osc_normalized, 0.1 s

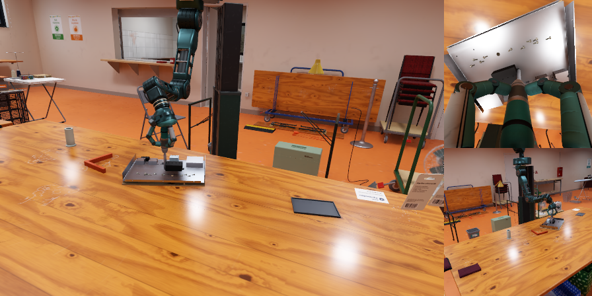R 210 407 114, -1 0 -100, 54 -84 -1, 24, tips 0 -21 136, 18 11 136, -16 9 136. Base. Camera 199 1485 494, -19 -92 -34, -98 19 5

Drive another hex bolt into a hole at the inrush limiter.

[-0.001, 0.000, 0.010, 0.000, 0.000, 0.000, 0.88, 0.000, 0.000, 0.000, 0.000, 0.000, 0.000, 0.000, -0.006, -0.006, 0.000, 0.000, 0.000]
